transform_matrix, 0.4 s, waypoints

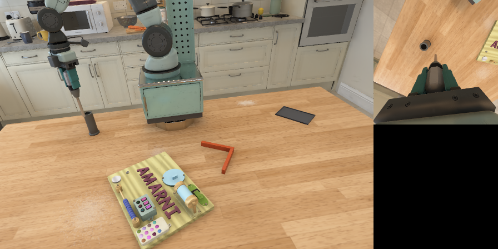R 85 -371 266, 1 0 -100, 67 74 0, 34. Camera 945 -31 575, -84 8 -54, 13 99 -7
matrix: -0.739 0.673 0.008 0.085 0.673 0.739 -0.005 -0.371 -0.009 0.002 -1.000 0.266; gripper: 0.034

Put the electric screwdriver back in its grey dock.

matrix: -0.769 0.640 0.008 0.030 0.640 0.769 -0.005 -0.376 -0.009 0.001 -1.000 0.268; gripper: 0.001
